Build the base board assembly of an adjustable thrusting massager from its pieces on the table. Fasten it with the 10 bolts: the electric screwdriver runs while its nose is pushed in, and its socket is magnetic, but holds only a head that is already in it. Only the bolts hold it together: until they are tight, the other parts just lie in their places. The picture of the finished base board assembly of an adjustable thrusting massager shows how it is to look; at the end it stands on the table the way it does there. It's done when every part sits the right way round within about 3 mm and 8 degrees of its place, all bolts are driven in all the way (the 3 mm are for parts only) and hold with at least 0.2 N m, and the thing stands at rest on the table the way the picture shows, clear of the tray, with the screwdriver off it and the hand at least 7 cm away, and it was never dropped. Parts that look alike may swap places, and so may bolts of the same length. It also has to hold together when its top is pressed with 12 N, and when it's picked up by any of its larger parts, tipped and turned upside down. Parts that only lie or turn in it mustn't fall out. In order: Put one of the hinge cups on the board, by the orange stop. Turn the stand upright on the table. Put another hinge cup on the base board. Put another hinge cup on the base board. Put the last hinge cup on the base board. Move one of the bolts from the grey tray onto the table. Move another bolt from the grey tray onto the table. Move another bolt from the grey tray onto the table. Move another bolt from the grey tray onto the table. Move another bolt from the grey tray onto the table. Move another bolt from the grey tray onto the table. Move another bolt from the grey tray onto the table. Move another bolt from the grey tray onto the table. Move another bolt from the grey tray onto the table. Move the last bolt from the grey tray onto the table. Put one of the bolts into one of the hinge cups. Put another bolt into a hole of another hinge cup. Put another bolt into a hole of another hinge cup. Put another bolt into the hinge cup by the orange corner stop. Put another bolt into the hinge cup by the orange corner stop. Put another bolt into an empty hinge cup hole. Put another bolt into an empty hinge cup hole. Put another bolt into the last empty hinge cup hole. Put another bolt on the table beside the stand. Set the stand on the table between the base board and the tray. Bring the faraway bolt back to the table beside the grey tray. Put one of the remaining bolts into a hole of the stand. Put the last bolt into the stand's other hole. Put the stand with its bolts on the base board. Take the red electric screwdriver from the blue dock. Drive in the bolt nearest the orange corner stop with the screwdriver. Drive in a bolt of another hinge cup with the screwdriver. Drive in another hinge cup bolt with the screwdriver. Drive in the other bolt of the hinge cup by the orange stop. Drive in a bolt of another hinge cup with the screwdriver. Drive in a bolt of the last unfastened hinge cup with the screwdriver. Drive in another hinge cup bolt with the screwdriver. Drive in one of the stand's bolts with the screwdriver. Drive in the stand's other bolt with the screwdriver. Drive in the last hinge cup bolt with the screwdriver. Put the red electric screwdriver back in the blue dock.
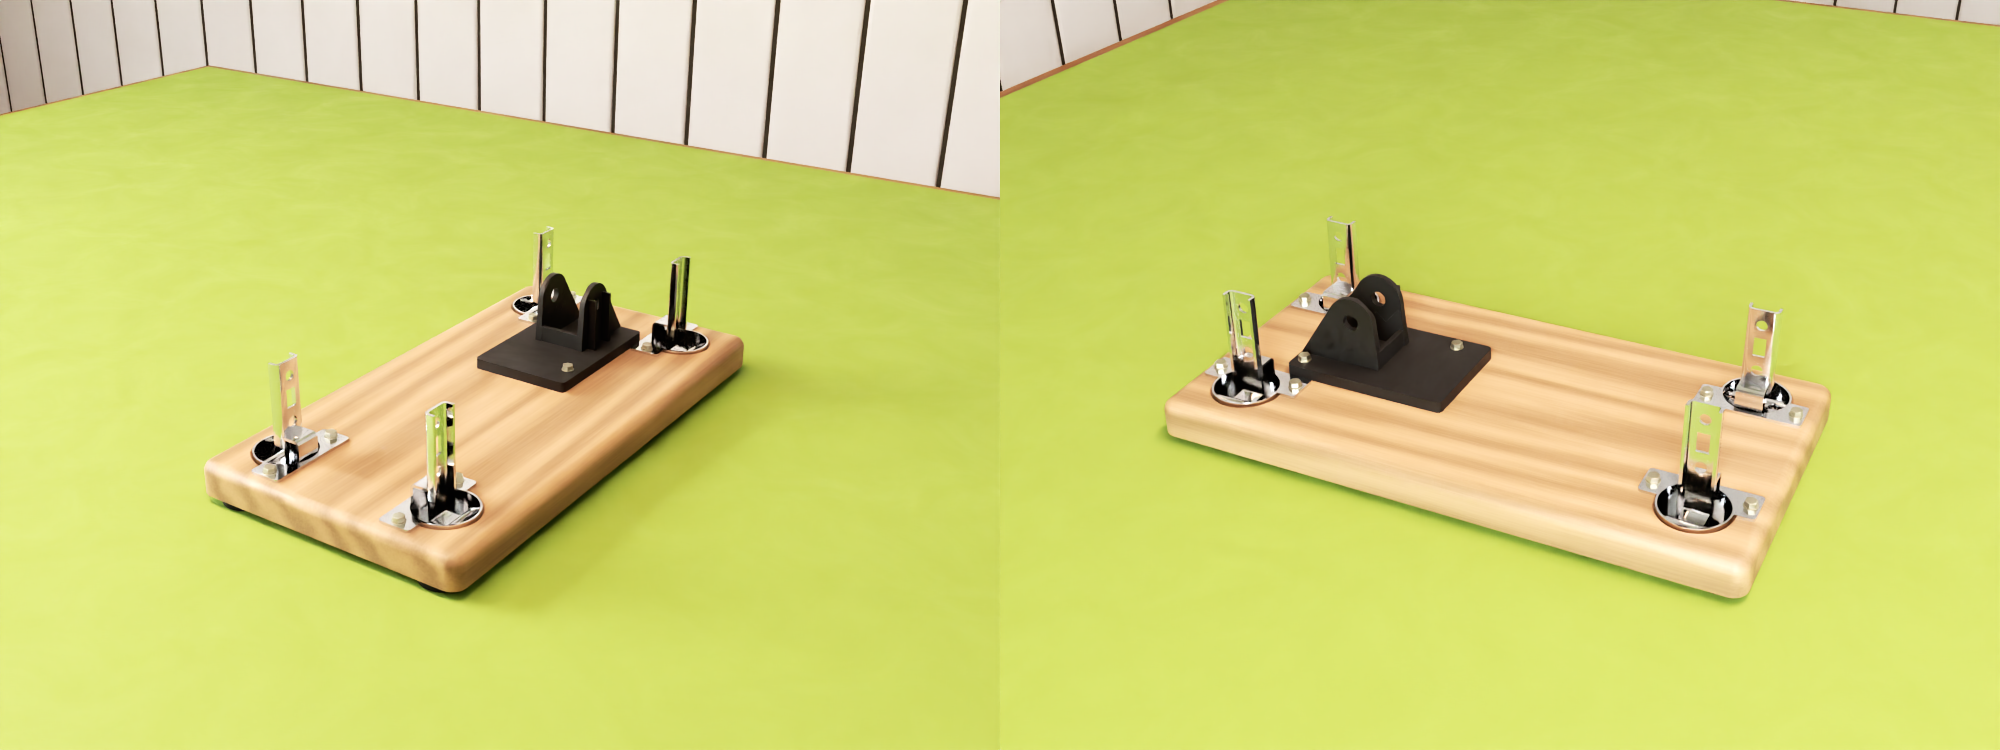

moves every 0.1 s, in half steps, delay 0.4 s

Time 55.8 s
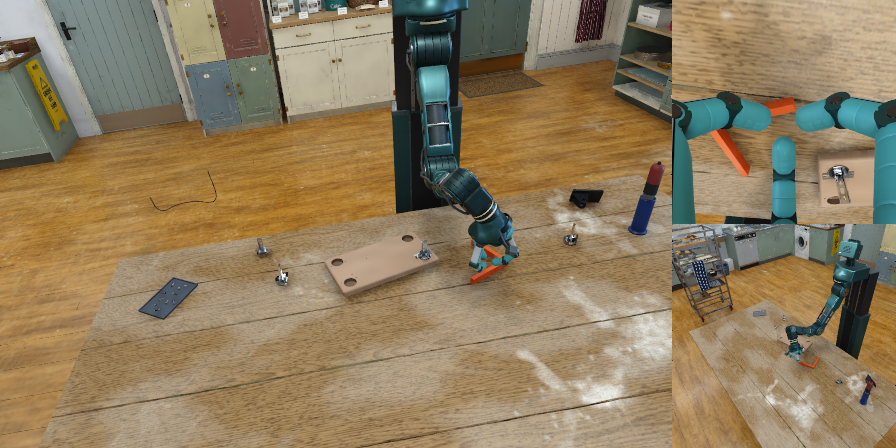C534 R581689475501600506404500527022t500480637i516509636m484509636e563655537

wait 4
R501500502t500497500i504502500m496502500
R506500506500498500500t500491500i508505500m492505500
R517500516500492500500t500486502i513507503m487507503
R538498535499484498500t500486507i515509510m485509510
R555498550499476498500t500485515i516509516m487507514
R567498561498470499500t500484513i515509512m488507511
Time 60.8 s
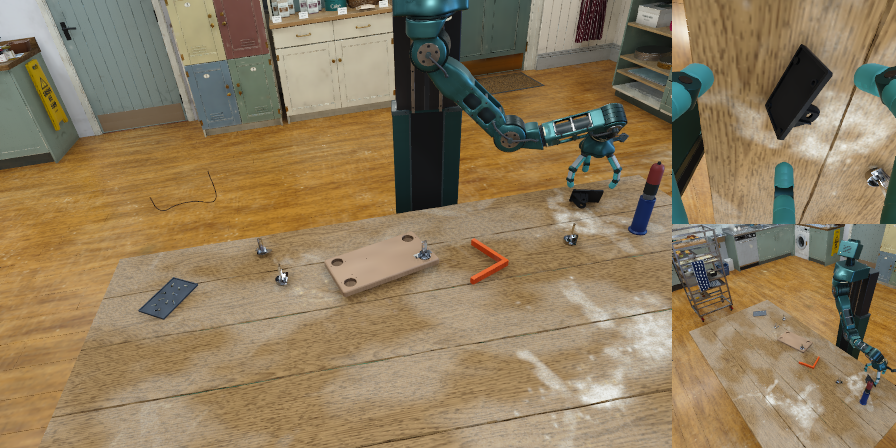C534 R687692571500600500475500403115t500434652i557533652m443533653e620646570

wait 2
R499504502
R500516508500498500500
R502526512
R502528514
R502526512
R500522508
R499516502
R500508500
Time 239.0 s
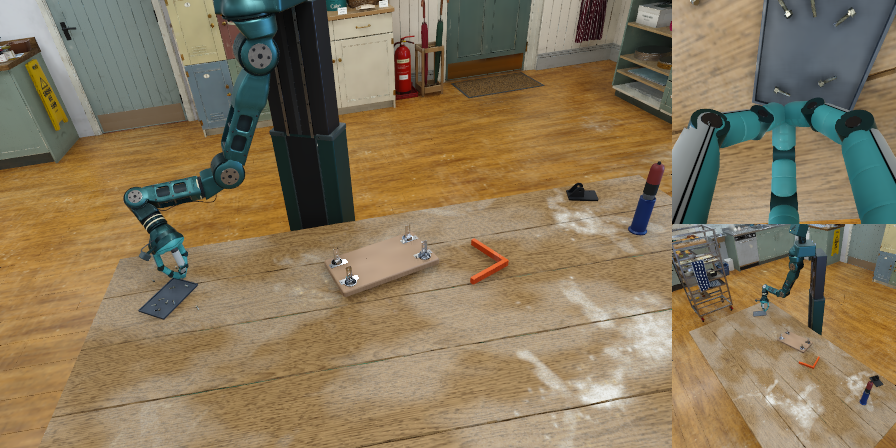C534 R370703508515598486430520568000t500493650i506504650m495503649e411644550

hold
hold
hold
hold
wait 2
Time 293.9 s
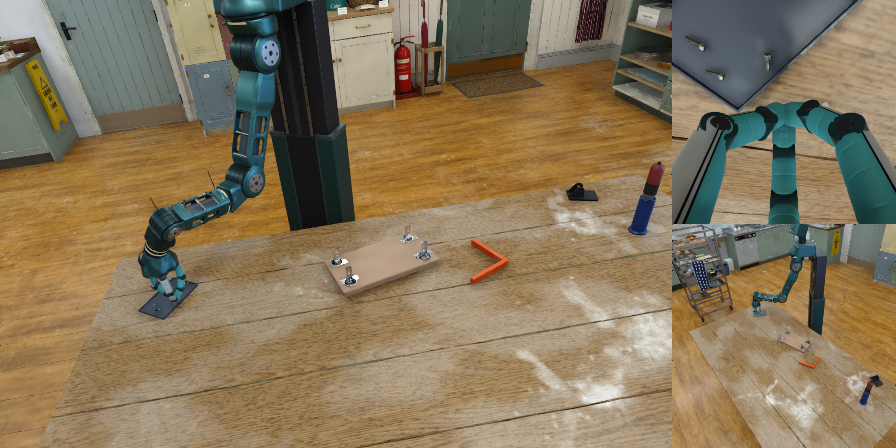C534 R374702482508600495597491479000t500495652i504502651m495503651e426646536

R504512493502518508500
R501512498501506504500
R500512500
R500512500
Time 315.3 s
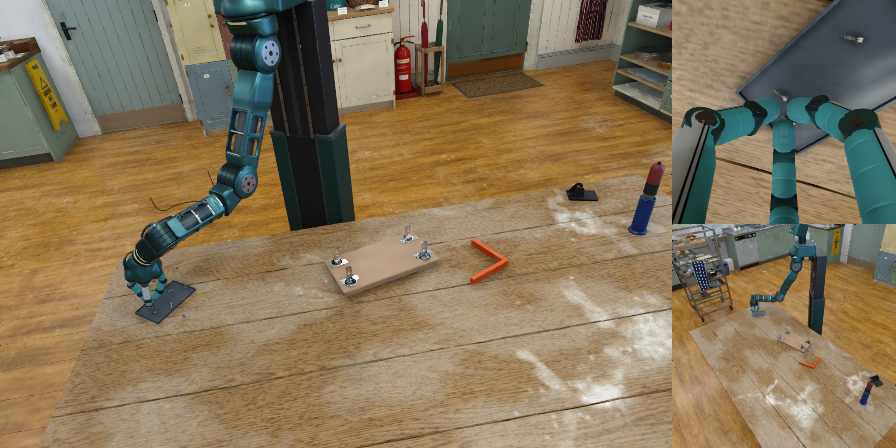C534 R354704484480598504596520482009t500486653i511506652m489506652e422643531

hold
hold
hold
hold
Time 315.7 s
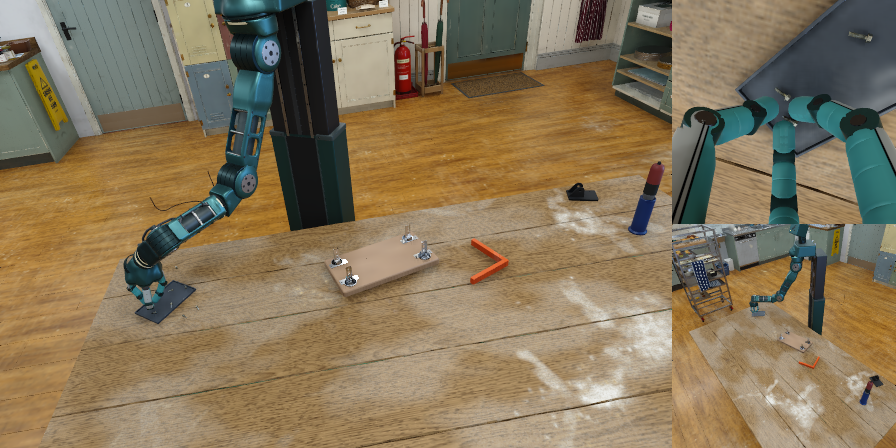C534 R354705484479598504596521484011t500486653i512507653m488507653e422642531

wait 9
R495506504
R490512507
R486512508500498500500
R483512507
R489514505
R496512501
R500508500
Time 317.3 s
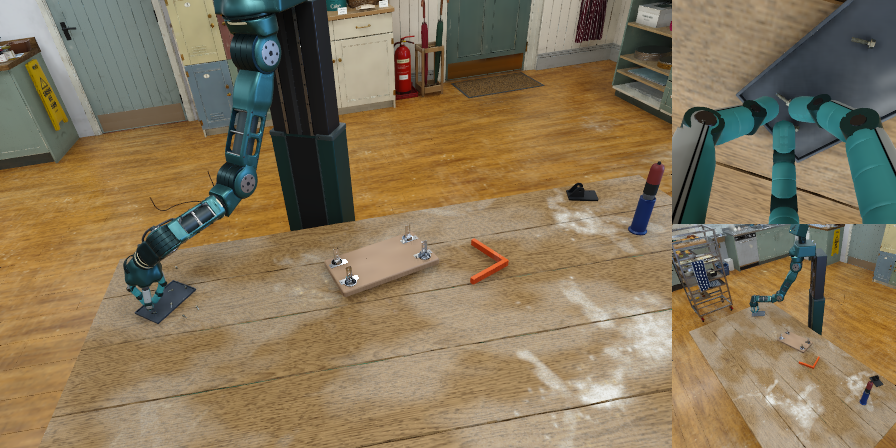C534 R353706484480598504596521483011t500486653i512507653m488507653e422642531

R500506500t500502500i498499500m501499500
Rt500506500i495497500m505497500
hold
Rt500506500i495497500m505497500
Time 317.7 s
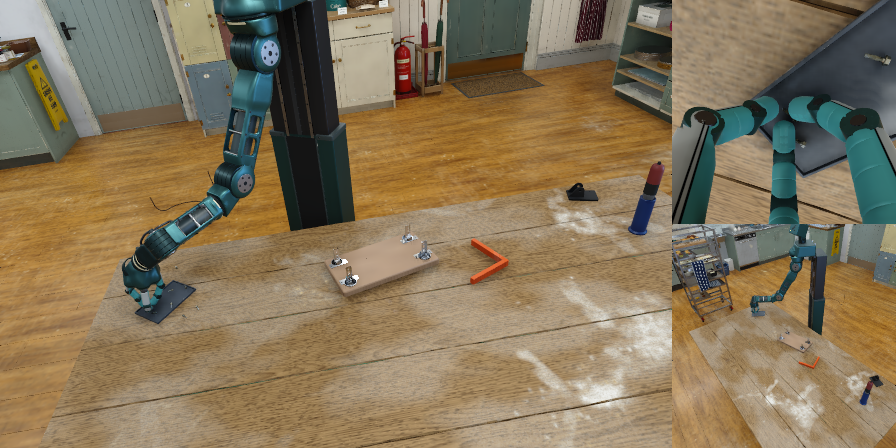C534 R351709485480598503597521484011t500486653i512507653m488507653e420642531

Ri498499500
Rt500506497i494496497m506497497
Rt500511494i487493492m512493492
Rt500515491i482489488m518490488
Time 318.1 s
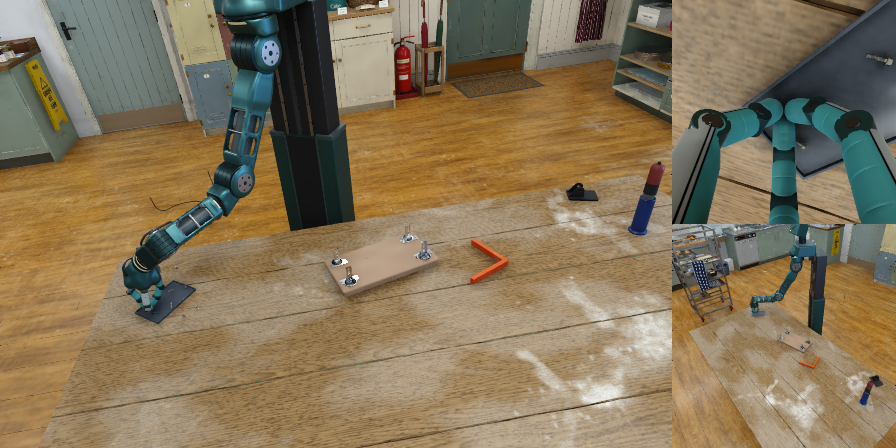C534 R351709485479598503597521484002t500491653i508505653m492505653e420642531

Rt500515492
hold
hold
hold
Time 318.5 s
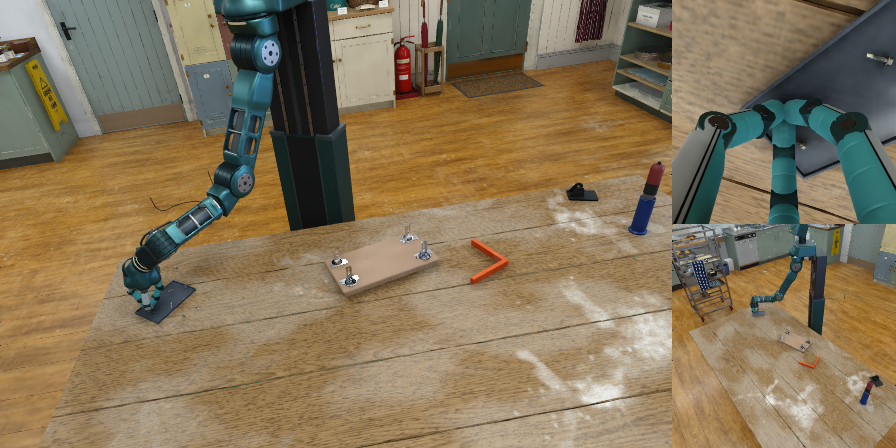C534 R351710485479598503597521484000t500492653i506503652m494503652e420642531

R500498500
R500490500
R500482500
R511474497
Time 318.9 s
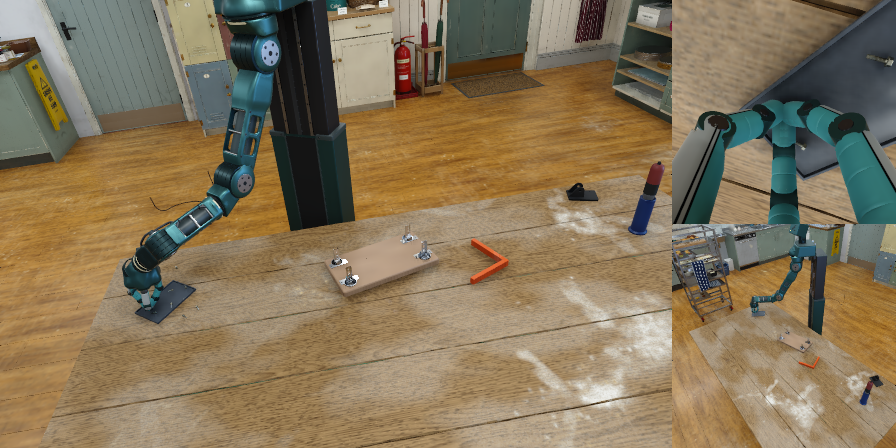C534 R351710486479598503597521484000t500492653i505503652m495503652e420642531

R528468489
R526474490
hold
hold
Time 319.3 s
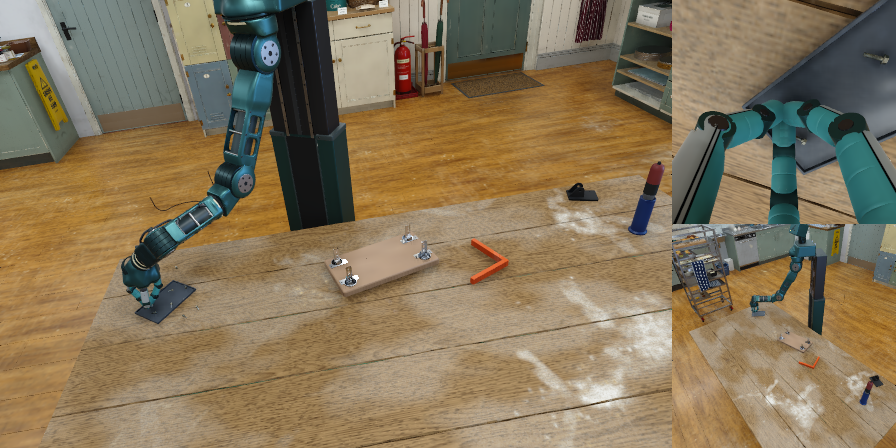C534 R351707486479598503597521484000t500492653i505503652m495503652e421642531

R498500501
hold
hold
hold
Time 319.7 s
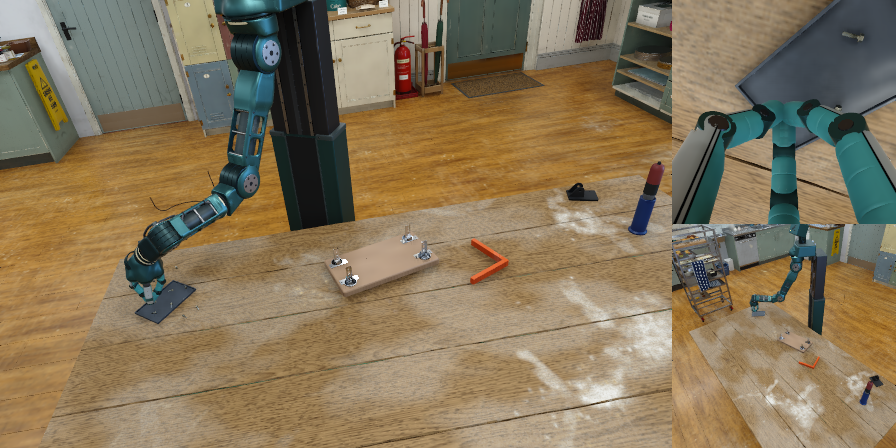C534 R355703484479598503597521484000t500492653i505503652m495503652e423643532

hold
hold
hold
hold
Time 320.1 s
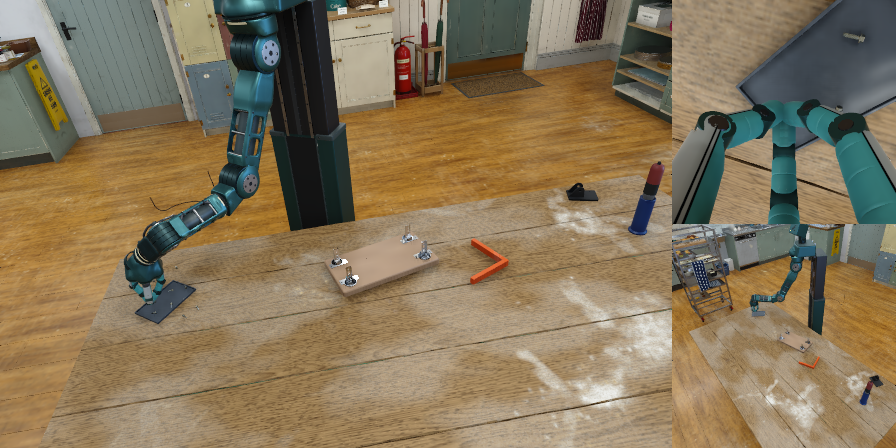C534 R355703484479598503597521484000t500492653i505503652m495503652e423643532

R502498499
R503494497500498500500
R515494487501486496500
R530494474502470493500
R541500463502460491500
R547510454501456489500
R545518455499456490500
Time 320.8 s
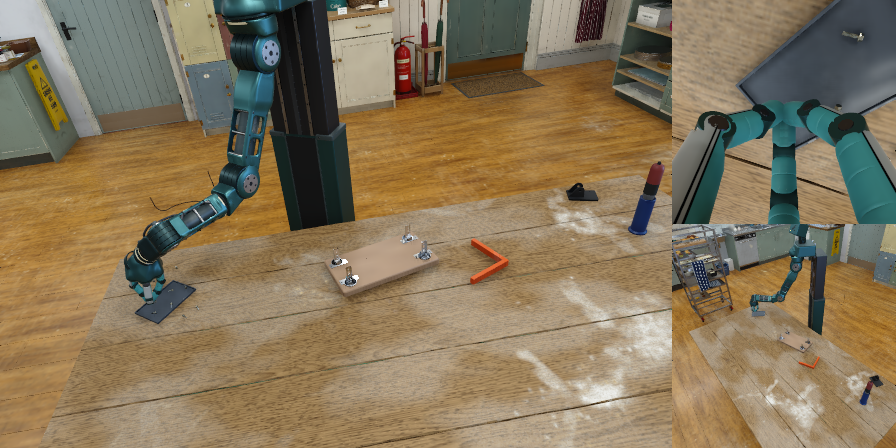C534 R355702484479598503597521485000t500492653i505503652m495503652e423643532

R538520461500460492500
R527520473498472494500
R514520483497486497500
R506520494498494499500
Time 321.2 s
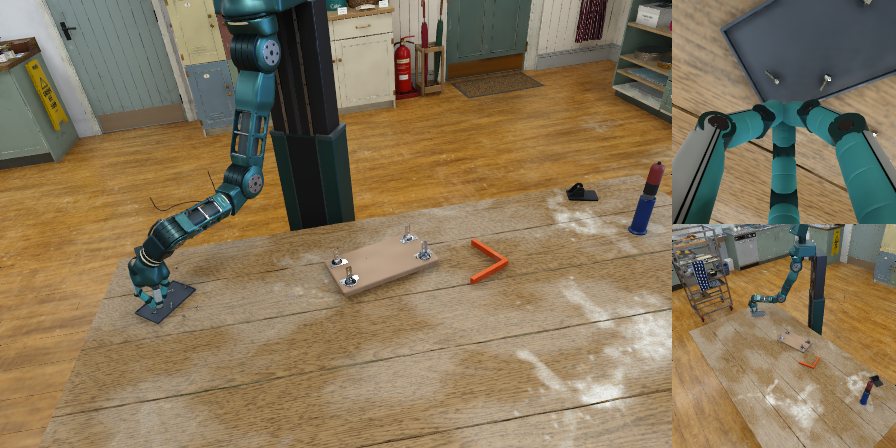C534 R363703476485599500598515512000t500492653i505503652m495503652e426644533

R501518498500498500500
R500514500
R499508498
R500504500
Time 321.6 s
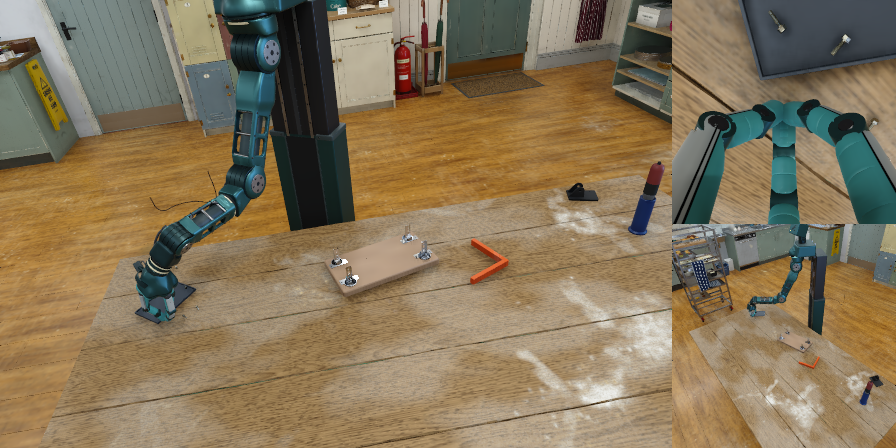C534 R370707470490599497594511533000t500492653i505503652m495503652e427645533

hold
Rt500513493i486492491m513492491
Rt500505496i495497496m505497496
Rt500496499i504502500m496502500
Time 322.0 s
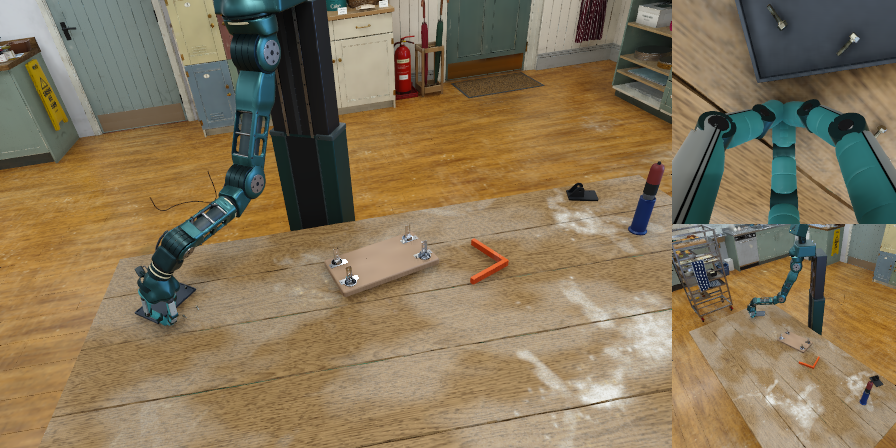C534 R370710469490599497594510534000t500492653i505503652m495503652e427644532

Rt500494499i507504500m493504500
Rm494503501
hold
hold
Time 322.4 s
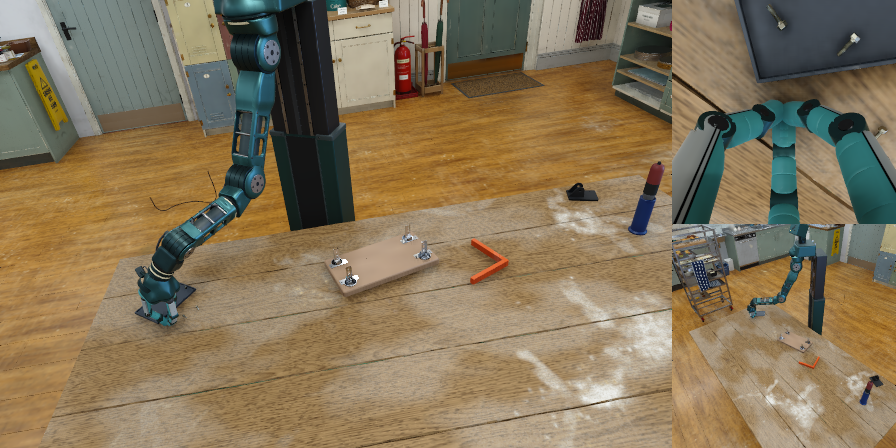C534 R370710469490599497594511533000t500492653i505503652m495503652e427644533

hold
R500496500
R499492498
R509482502
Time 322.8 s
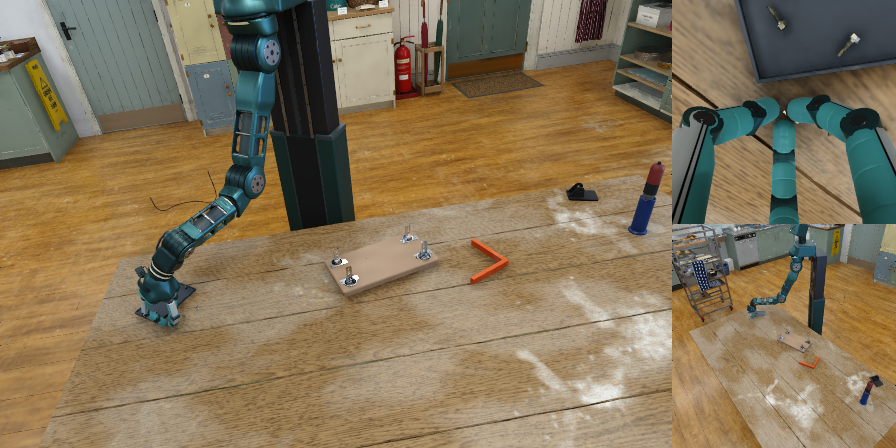C534 R370710469490599497594511533010t500486652i511506652m489506652e427644533

R524468503
R525472505
R513488502
hold
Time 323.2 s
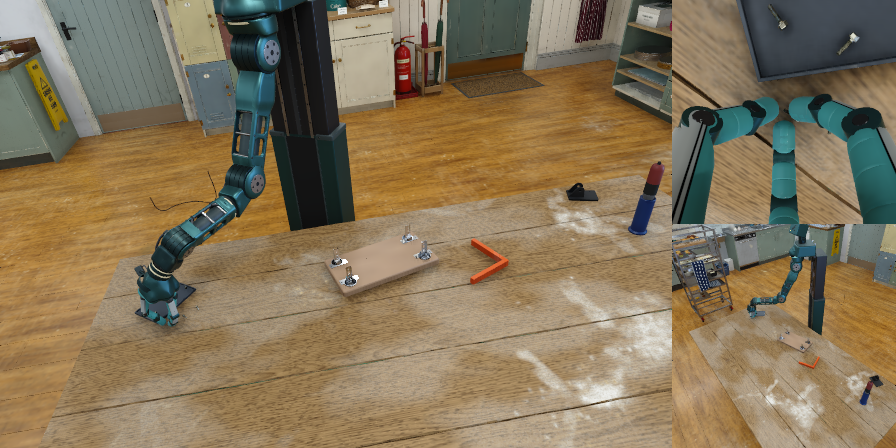C534 R370709469490599497594511533011t500486652i512507652m489507652e427644533

hold
hold
hold
hold
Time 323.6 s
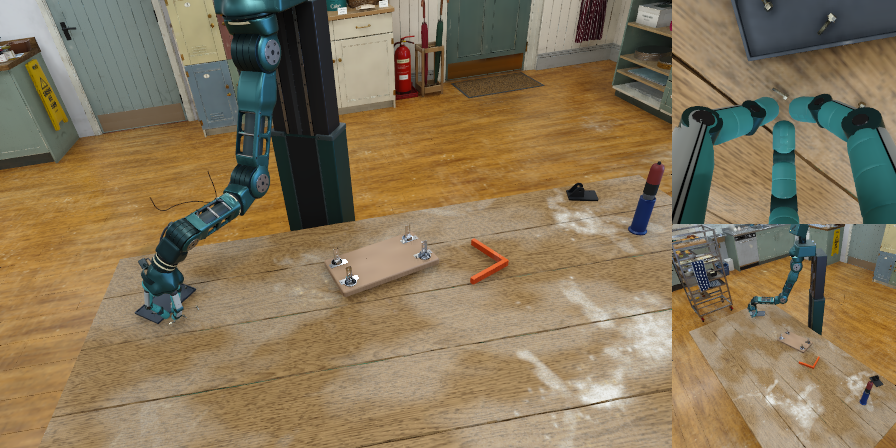C534 R374705470490599496594511533011t500486652i512507652m489507652e430646535

hold
hold
hold
hold
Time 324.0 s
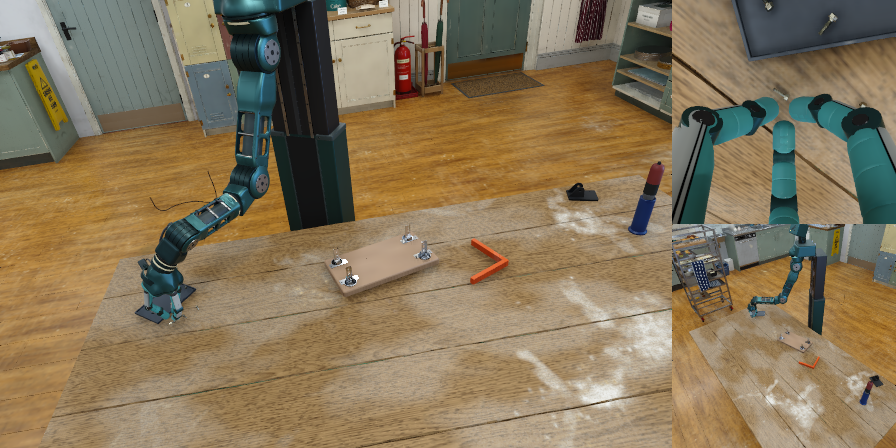C534 R374705470490599497594510533011t500486652i512507652m489507652e430646535

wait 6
R499498504
R498496509500502500500
R492494523499506502500
R485488548499510504500
R480486571500512506500
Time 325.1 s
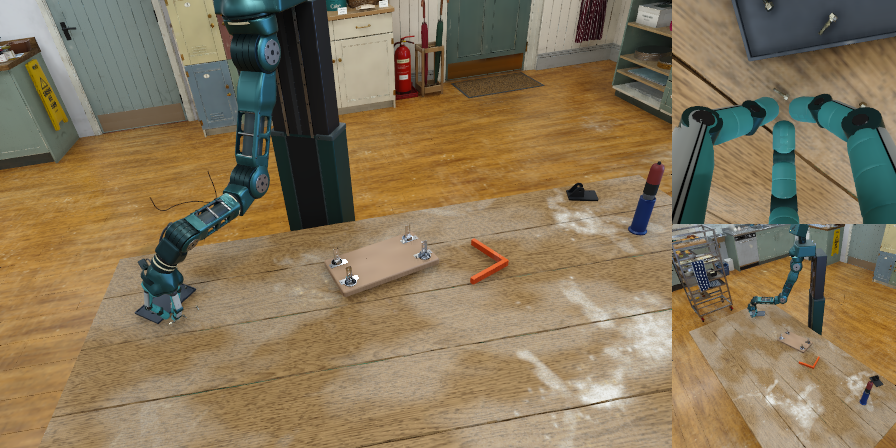C534 R374705470490599497594511533011t500486652i512507652m489507652e430646535

R476488587498516509500
R474498594498518509500
R473508592498518509500
R476514574498514507500
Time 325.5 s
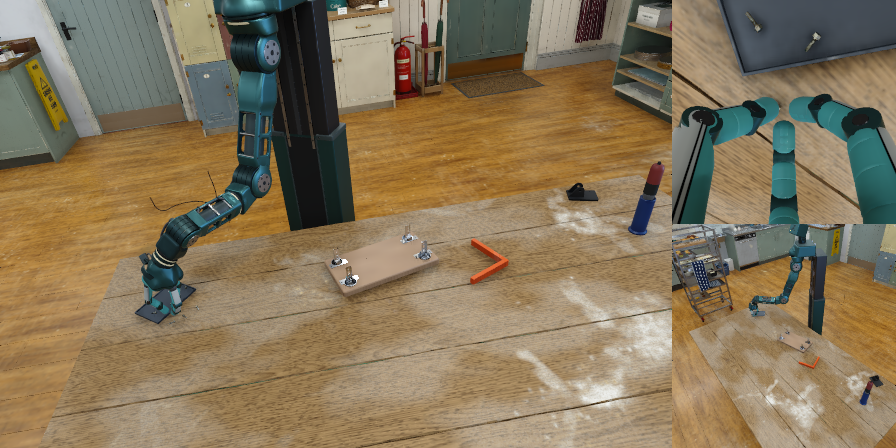C534 R372703475488599497595512529011t500486652i512507652m489507652e431647539

R483514547499510504500
R492510523
R498508509
R500506500
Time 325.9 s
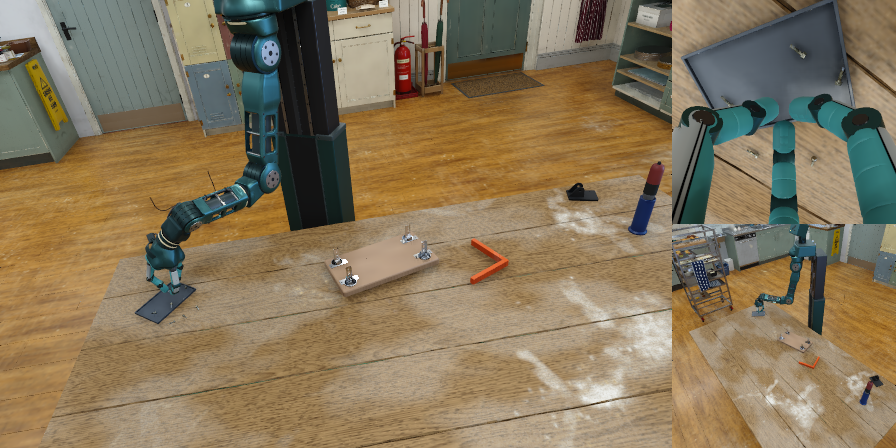C534 R366702495482598497597518517011t500486652i512507652m489507652e436651551

hold
R500500500
hold
R500500500
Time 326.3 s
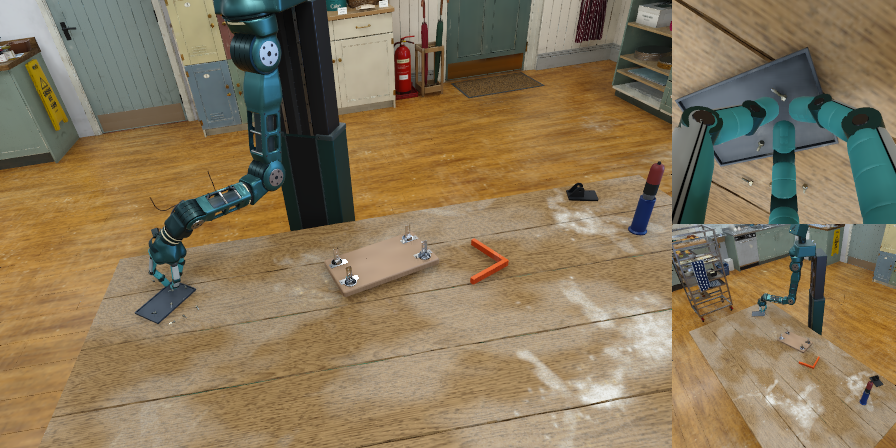C534 R364705502480598497597520513011t500486652i512507652m489507652e438652554

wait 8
R496502499
R487508500500498500500
R481512499
R480514502501496502500
R486514502
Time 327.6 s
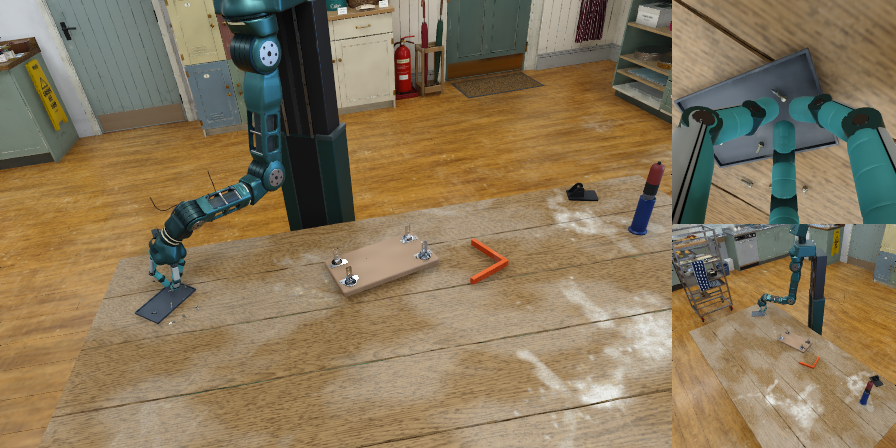C534 R364705502480598497597520513011t500486652i512507652m489507652e438652554

R494512502
R498508501498500501500
R500506500
R500504500t500504500i496498500m504498500
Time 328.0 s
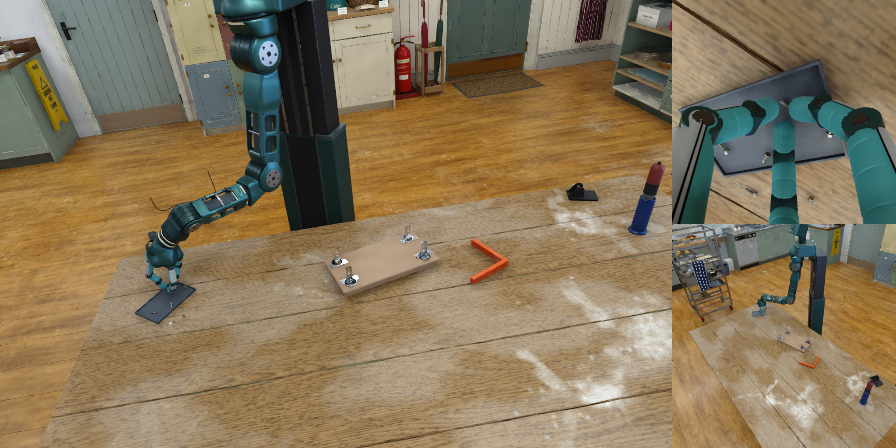C534 R361707502479598497597521515011t500486652i512507652m489507652e436651553

R500504500
Rt500504500m504498500
Rt500504500i496498500m504498500
Rt500504500m504498500
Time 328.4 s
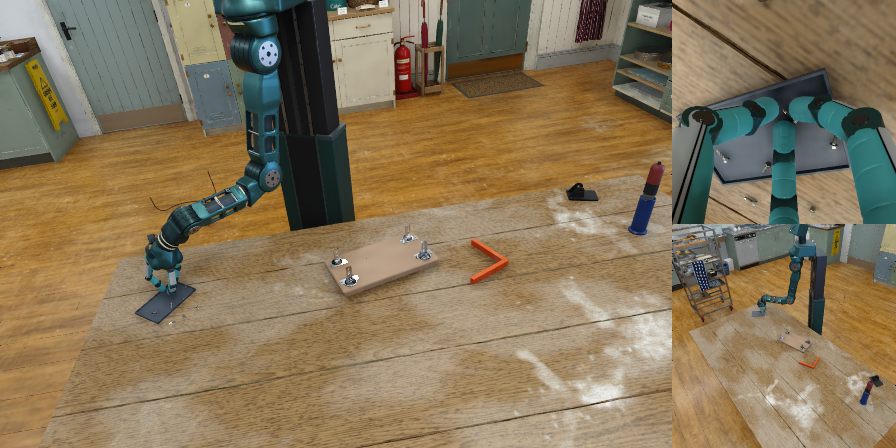C534 R360709502479598496597521515011t500486652i512507652m489506652e436651553

Rt500504500i496498500
Rt500502499i498499499m502499499
Rt500507496i492495495m508495495
Rt500512493i486492491m514492491
